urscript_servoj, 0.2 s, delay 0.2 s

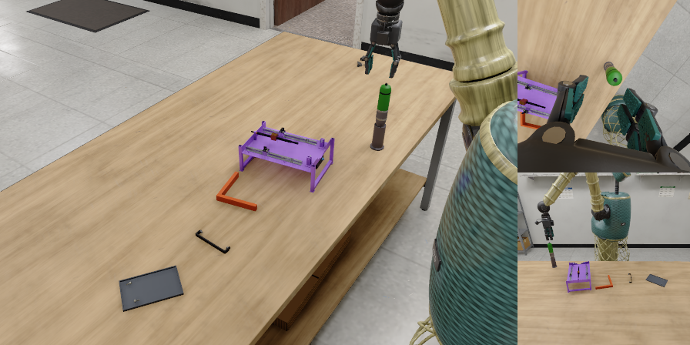R joints 157 15 -74 118 25 -45 13, 267 -750 301, 0 0 -100, -97 26 0, 62. Torso joints 609. Base. Camera 414 646 946, 14 -78 -61, -99 -15 -3
servoj([2.7483, 0.2593, -1.2872, 2.0548, 0.4362, -0.7832, 0.2266])
rq_move(115)
set_torso([0.609])
set_base([0.000, 0.000, 0.0000])

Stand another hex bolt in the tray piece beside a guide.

servoj([2.7492, 0.2152, -1.1510, 2.0693, 0.4232, -0.7836, 0.1867])
rq_move(120)
set_base([0.000, 0.000, -0.0002])
